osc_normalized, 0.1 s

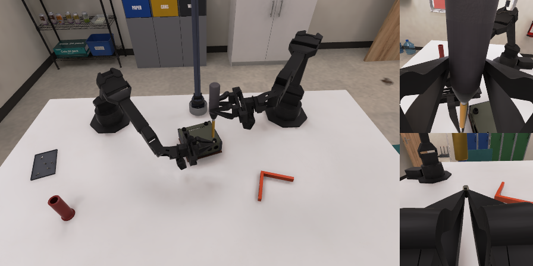R 384 50 143, -24 97 -11, 97 24 -1, 2. L 380 53 326, 4 -99 -12, -100 -4 -1, 35. Camera 974 6 810, -70 0 -71, 2 100 -2

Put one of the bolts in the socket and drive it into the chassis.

[0.001, 0.001, 0.005, 0.000, 0.000, 0.000, 1.00, 0.000, 0.000, -0.003, 0.000, 0.000, 0.000, 0.26]
